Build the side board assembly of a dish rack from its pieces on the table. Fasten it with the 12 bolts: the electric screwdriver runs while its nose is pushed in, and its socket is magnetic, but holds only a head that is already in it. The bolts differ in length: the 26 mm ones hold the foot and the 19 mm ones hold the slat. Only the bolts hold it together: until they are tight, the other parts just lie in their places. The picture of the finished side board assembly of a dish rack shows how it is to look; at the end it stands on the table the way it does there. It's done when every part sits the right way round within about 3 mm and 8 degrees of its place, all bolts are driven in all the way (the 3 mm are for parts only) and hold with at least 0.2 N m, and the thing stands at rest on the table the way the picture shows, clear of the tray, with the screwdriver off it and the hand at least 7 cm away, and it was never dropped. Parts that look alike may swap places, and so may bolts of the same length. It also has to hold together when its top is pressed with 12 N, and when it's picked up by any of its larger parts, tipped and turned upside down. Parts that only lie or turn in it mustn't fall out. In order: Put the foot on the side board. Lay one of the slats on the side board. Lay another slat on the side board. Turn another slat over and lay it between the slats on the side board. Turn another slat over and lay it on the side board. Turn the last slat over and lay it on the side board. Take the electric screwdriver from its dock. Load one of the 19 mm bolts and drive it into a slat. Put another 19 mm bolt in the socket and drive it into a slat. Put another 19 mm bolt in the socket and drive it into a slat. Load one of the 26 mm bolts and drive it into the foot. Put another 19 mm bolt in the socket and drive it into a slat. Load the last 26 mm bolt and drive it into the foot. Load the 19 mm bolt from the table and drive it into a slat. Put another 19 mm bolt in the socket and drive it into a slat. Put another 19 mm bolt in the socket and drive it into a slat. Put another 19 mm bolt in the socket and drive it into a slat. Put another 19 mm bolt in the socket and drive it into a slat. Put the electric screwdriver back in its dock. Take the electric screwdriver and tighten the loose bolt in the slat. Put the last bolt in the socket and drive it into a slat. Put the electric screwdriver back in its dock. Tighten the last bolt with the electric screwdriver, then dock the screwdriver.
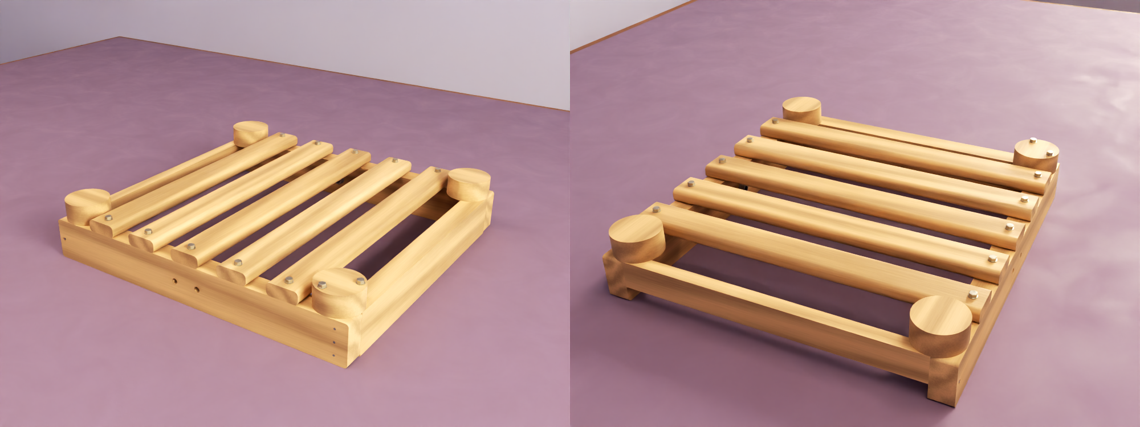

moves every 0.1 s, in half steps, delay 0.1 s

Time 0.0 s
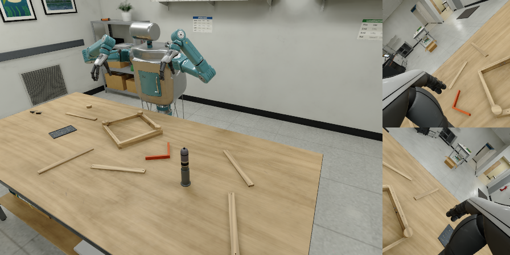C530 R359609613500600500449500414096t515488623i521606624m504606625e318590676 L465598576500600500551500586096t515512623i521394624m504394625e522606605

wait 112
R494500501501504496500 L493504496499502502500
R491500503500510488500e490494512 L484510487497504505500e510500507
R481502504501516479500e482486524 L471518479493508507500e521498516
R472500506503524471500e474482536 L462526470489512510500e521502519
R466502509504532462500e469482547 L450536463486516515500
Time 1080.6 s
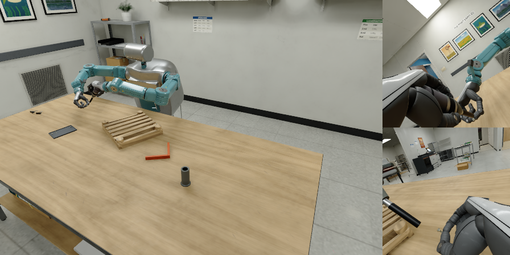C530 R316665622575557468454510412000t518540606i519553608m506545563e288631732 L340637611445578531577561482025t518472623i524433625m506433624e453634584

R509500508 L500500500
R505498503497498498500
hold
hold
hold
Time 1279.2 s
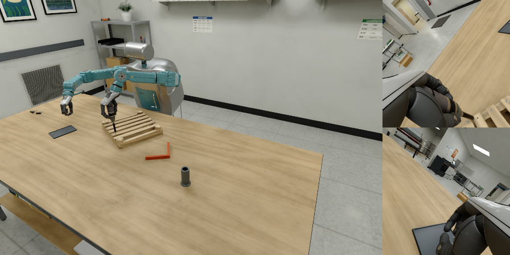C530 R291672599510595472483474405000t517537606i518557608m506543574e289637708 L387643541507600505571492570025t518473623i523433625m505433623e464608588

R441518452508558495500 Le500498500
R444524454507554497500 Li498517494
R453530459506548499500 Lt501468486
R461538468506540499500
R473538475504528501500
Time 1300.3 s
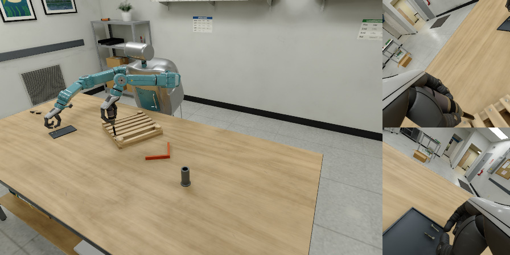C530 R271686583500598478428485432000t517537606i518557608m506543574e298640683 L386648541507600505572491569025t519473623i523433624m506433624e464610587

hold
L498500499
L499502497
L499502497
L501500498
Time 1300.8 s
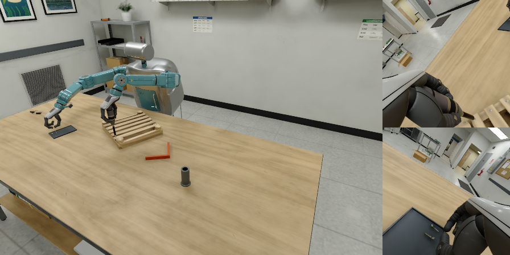C530 R271686583500597478428485432000t517537606i518557608m506543574e298640683 L386648541507600505571491570025t519473623i523433624m506433624e464610587

L500502500
hold
hold
hold
hold
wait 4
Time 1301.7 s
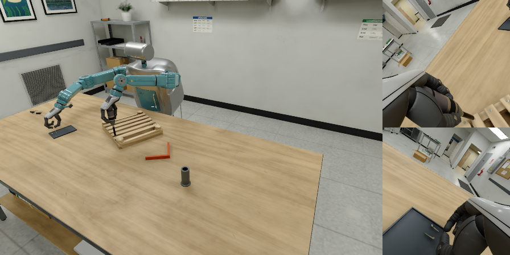C530 R271686583500597478428485432000t517537606i518557608m506543574e298640683 L386648541507600505571491570025t519473623i523433624m506433624e464610587

hold
L499502502
L499506502
L502508501
L503506502
L501504503
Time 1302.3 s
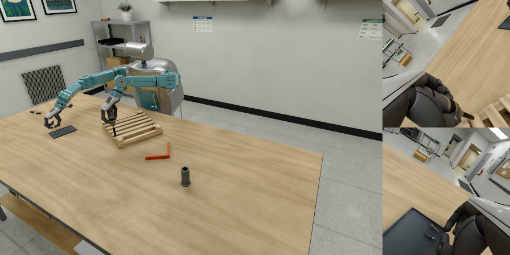C530 R271686583500598478428485432000t517537606i518557608m506543574e298640683 L386650541507600505571491570025t519473623i523433624m506433624e464611587

L496502502
L497500501
L501498498
L503498499
L501498503
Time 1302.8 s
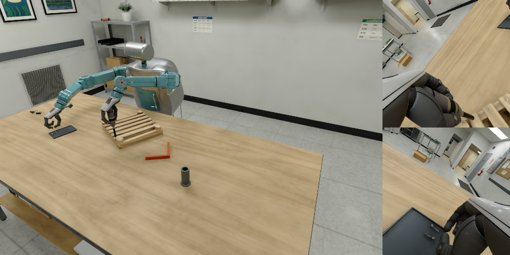C530 R271686583500597478428485432000t517537606i518557608m506543574e298640683 L386651541507600505571491570025t519473623i523433624m506433624e464611587

L498500503
L498500499
hold
L503500499
L503502502
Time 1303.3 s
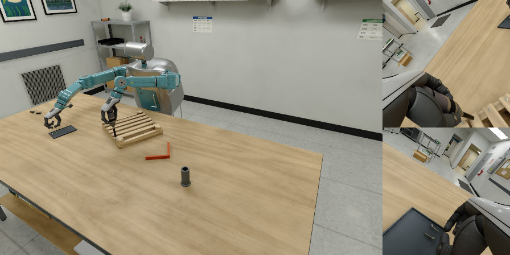C530 R271686583500597478428485432000t517537606i518557608m506543574e298640683 L386651541507600505571491570025t519473623i523433624m506433624e464611587

L502504501
L500506500
L500510500
L500512500
Lm500514494
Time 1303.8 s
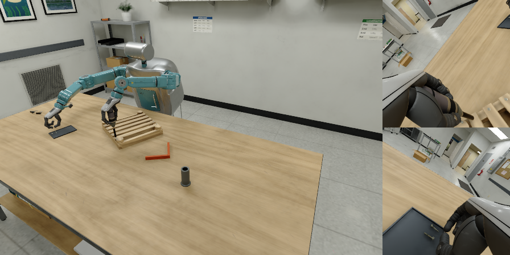C530 R271685583500597478428485432000t517537606i518557608m506543574e298640683 L386651541506600505571492570025t519473623i523433624m506433624e465612587

hold
L500510500
hold
hold
hold
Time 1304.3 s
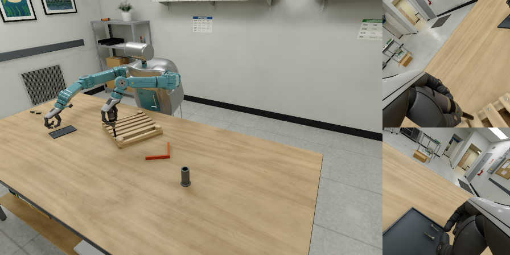C530 R271686583500597478428485432000t517537606i518557608m506543574e298640683 L386652541506600505571492570025t518473623i523433624m506433623e465612586

Lt500468487
hold
hold
Lt501468487
hold
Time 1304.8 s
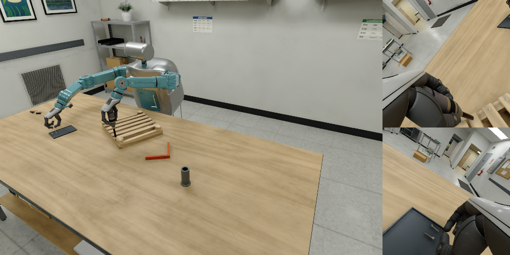C530 R271685583500597478428485432000t517537606i518557608m506543574e298640683 L386652541506600505571492570025t518473623i523433624m506433623e465612586

hold
L500510500
L500512500
L500512500
hold
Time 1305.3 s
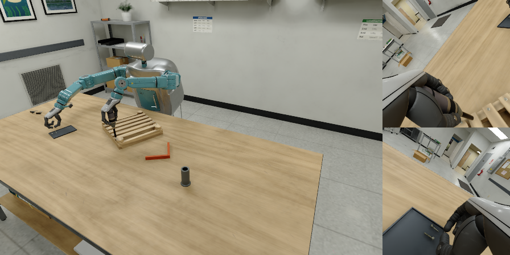C530 R271685583500597478428485432000t517537606i518557608m506543574e298640683 L386652541506600505571492570025t518473623i523433624m506433623e465612586

hold
hold
hold
hold
hold
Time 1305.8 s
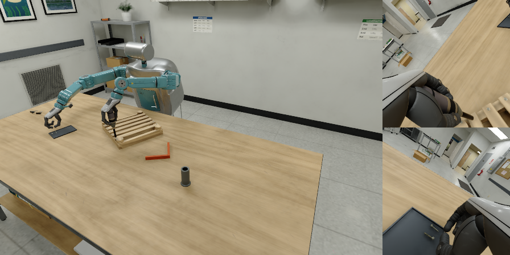C530 R271685583500597478428485432000t517537606i518557608m506543574e298640683 L386652541506600505571492570025t518473623i523433624m506433623e465612586

hold
hold
hold
hold
hold
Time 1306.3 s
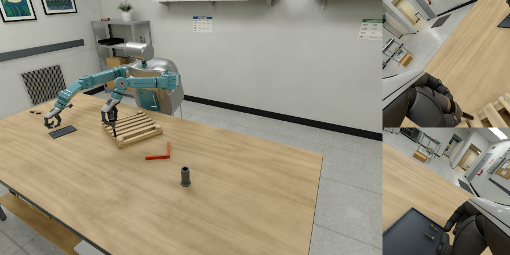C530 R271685583500597478428485432000t517537606i518557608m506543574e298640683 L386652541506600505571492570025t518473623i523433624m506433623e465612586

L502512501
L502516501
L502518501
hold
L500518500
